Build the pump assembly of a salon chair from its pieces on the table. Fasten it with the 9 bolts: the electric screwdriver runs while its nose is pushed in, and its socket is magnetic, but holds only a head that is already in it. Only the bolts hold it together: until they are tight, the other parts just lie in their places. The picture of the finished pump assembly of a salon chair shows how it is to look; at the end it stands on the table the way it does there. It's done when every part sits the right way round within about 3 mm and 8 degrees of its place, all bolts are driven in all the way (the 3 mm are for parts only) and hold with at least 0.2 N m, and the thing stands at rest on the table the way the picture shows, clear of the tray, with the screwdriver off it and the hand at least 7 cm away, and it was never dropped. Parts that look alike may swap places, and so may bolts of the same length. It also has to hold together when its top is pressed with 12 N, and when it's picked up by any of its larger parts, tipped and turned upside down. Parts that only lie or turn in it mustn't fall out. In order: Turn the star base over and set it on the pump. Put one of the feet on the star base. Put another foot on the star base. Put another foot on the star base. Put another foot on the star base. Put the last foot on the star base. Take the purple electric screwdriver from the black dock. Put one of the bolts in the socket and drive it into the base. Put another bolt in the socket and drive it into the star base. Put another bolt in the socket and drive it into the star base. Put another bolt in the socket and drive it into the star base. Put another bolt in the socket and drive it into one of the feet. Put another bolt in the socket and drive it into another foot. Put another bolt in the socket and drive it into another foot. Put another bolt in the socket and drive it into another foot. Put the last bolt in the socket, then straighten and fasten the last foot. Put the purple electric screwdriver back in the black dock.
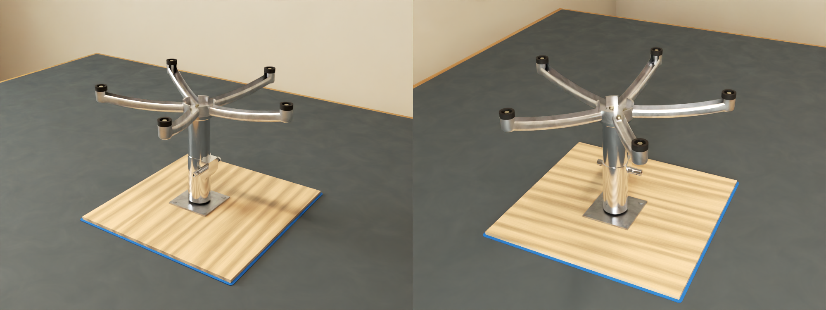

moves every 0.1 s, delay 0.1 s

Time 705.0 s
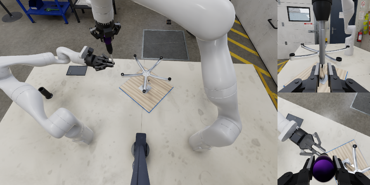C560 R463606387486592536593500536036e545548329 L461649387597500476476499403015e334620351

L500499500500500500500
hold
L498501501
L494502502499500501500
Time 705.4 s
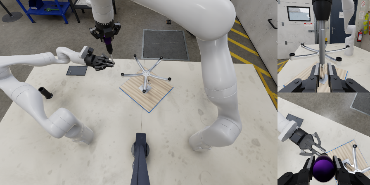C560 R463606387486592536593500536036e545548329 L461649387597500476476499403015e335619351

R499498499 L486506504498499504500
R501493501 L478512506496499508500
R505490504 L470517510492499514500
R511493508500502499500 L464520512489498519500
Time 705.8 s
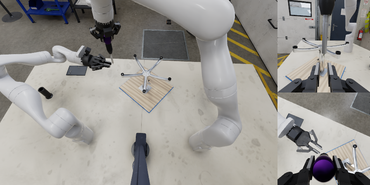C560 R463605387485592536593501536036e545548329 L454653389597507477478492403015e334616349

R520494515500504499500 L460520514487496523500
R526496519500505499500 L457521515486495526504
R532498524500506499500 L457522515486494527500
R535499524500507499500 L456522514486492528500
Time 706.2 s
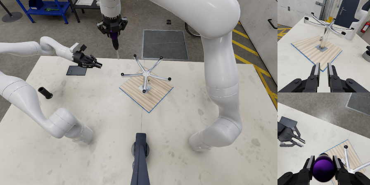C560 R472603394489593536595499531036e548547330 L436661395591536479491468406017e338596347

R538500525500509500500 L456522515487490528497
R538500524500509501500 L456522516488488528500
R535502522500508501500 L455523516489486527500
R529503518500506501500 L455521517490485527500
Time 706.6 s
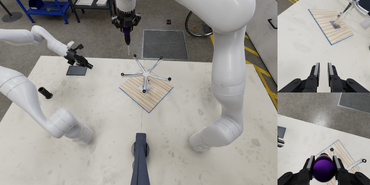C560 R488604404493593537598499519036e557545331 L417671402574565483522453414017e349579348

R519503511500504501500 L455521516492484527500
R512503507500503500500 L456521515494483526500
R506502503500502500500 L454522515495482526500
L454522516496481526504
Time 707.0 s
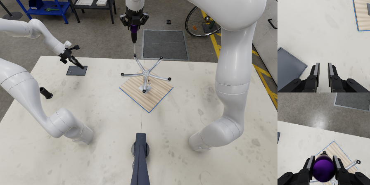C560 R496606409495593538599501513036e562544332 L397680408548587490558459430017e361568350

L454523516498480525500
L455524515500480524500
L461524513501482522500
L468522511502485519500
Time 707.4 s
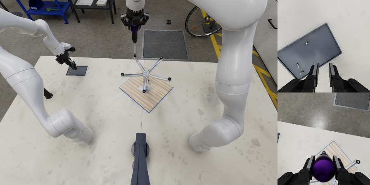C560 R496606409495593538599501513036e563543332 L378689415518598497586483452021e373563355

L477518507502490514497
L487513505502494509500
L495510503501497505500
L499508501
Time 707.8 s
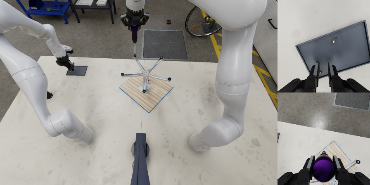C560 R496606409495593538599501513036e563543332 L370696418501600500594499465018e381563361

L500506499
L501504499
L502503502
L502503504
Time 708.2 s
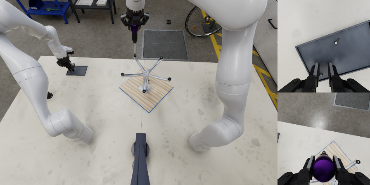C560 R496606409494593538599501513036e563543332 L369697418500600501594500465018e382564362

L503503505
L503503506
L504503506
L503503505
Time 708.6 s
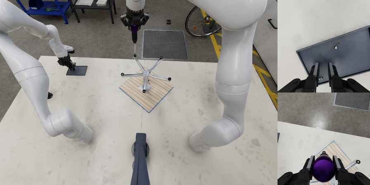C560 R496606409494593538599501513036e563543332 L370697421500600501594501465018e382565363

L502503503
L502502502
L501499500
L501496500500500499503
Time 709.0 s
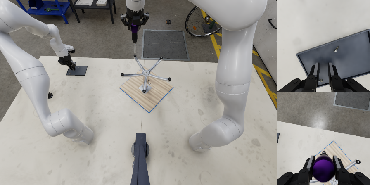C560 R496606409494593538599501513036e563543332 L371698422500600500594500465018e383566364

L499495500
L497496499500500500495
L495498496
L493497495500500500489
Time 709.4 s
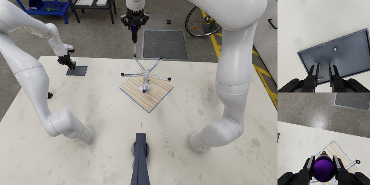C560 R496606409494593538599501513036e563543332 L370696421500600500594500465021e382565363

L492496495
L493497494
L495498495
L496498497
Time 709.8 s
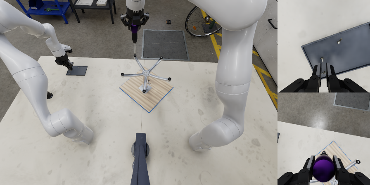C560 R496606409494593538599501513036e563543332 L367695419500600500594500465009e381564361

hold
hold
hold
hold
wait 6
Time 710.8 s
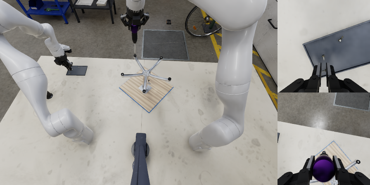C560 R496606409495593538599501513036e563543332 L367694418500600500594500465009e380563361

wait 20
R500500500
R500502500
R500504500
R500505500
R500504501
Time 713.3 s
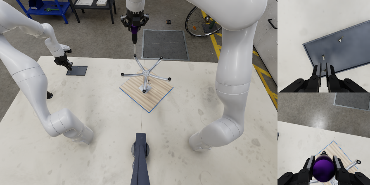C560 R496607409495593538599501513036e563543332 L367694418500600500594500465009e380563361

R500504500
R500504500
R500503500
R500501500
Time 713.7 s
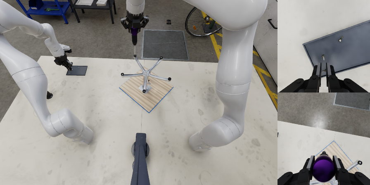C560 R496610409495593538599501513036e563543332 L367694418500600500594500465009e380563361

hold
R500500500
R500500500
hold
R500500499
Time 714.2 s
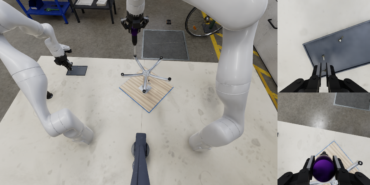C560 R496610409494592538599501513036e563543332 L367694418500600500594500465009e380563361

R500500499
R500501500
R500501500
R500502500
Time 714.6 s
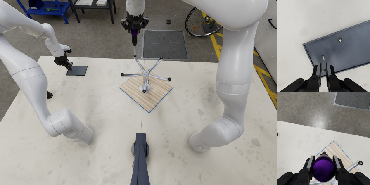C560 R496611409494592538599501513036e563543332 L367694418500600500594500465009e380563361

hold
hold
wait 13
R500498500
hold
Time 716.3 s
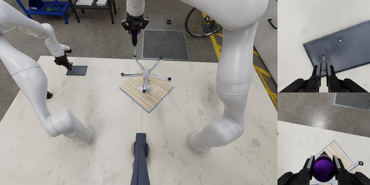C560 R496611409494593538599501513036e563543332 L367694418500600500594500465009e380563361

R500499500
hold
R500501500
hold
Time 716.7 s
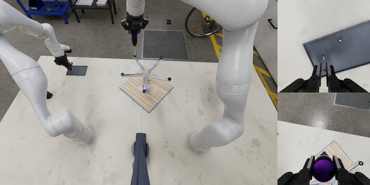C560 R496611409494593538599501513036e563543332 L367694418500600500594500465009e380563361

R500501500
hold
R500501500
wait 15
R500501501
R500502502
hold
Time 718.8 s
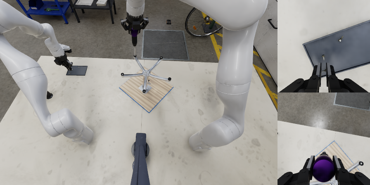C560 R496612409494593538599501513036e563543332 L367694418500600500594500465009e380563361

hold
R500500500
R500500499
hold
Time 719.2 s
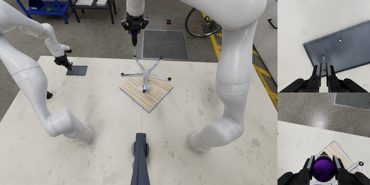C560 R496612409495593537599501513036e563544333 L367694418500600500594500465009e380563361

hold
hold
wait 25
R499500500
R498501500
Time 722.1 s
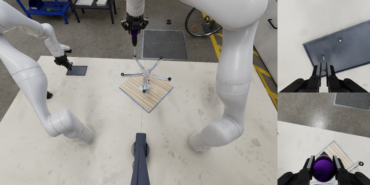C560 R496612409495592538599501513036e563543332 L367694418500600500594500465009e380563361

hold
hold
R500500500
R501500500
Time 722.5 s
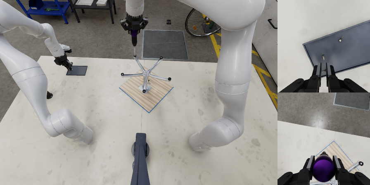C560 R495612409495593538599500513036e562544333 L367694418500600500594500465009e380563361

hold
R501500500
hold
hold
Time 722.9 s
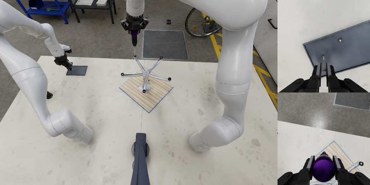C560 R496612409495592538599501513036e563543332 L367694418500600500594500465009e380563361

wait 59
R500502500
R500504500
R500506500
R500507500
hold
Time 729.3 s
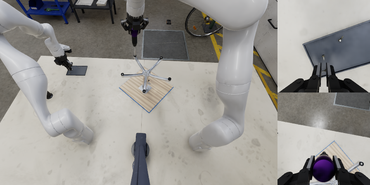C560 R496612409494592538599501513036e563543332 L367694418500600500594500465009e380563361

R500507500
hold
hold
hold
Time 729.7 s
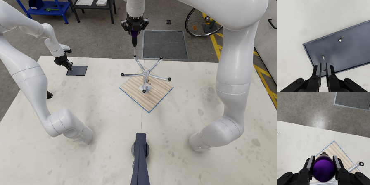C560 R496612409494592538599501513036e563543332 L367694418500600500594500465009e380563361

hold
hold
R500507500
hold
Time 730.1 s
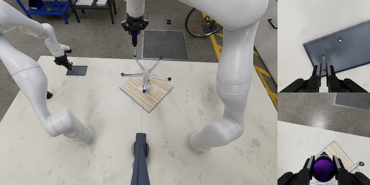C560 R496612409494592538599501513036e563543332 L367694418500600500594500465009e380563361

hold
R500507500 L500502500500498500500
L500504500500496500500
L501508500500494500500
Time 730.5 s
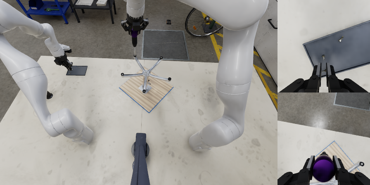C560 R496613409494592538599501513036e564543332 L366695419500600500594500466009e380563361

R500507500 L502509501500494500500
L502510501500495500500
L501508501500496500500
R500507500 L500506500
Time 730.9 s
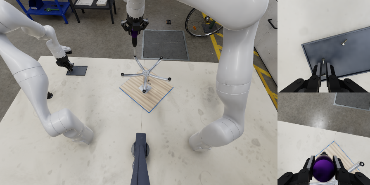C560 R496613409494592538599501513036e564543332 L367698419500600500597500474009e381565363

hold
L500503500500500500497
R500507500 L500503500500500500495
hold
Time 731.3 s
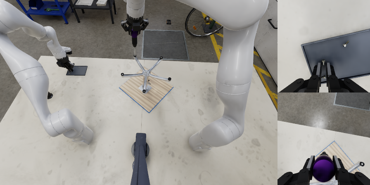C560 R496613409494592538599501513036e564543332 L367699419500600500597500476009e381566363

hold
R500507500
R500508500
hold
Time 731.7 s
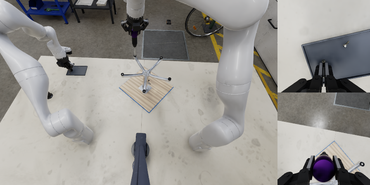C560 R496613409494592538599501513036e564543332 L367699419500600501597500476002e381566363

hold
hold
hold
R500508500
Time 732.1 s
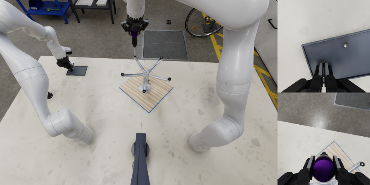C560 R496613409494592538599501513036e564543332 L367699419500600501597500476002e381566363

hold
hold
hold
hold
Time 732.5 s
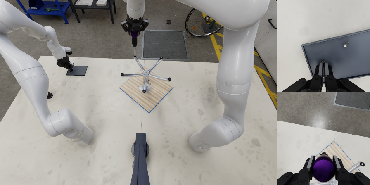C560 R496613409494592538599501513036e564543332 L367699419500600501597500476002e381566363

hold
R500508501
hold
hold
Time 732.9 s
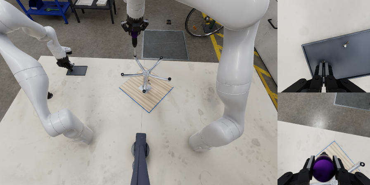C560 R496614409494592538599501513036e564543332 L367699419500600501597500476002e381566363

hold
hold
hold
hold
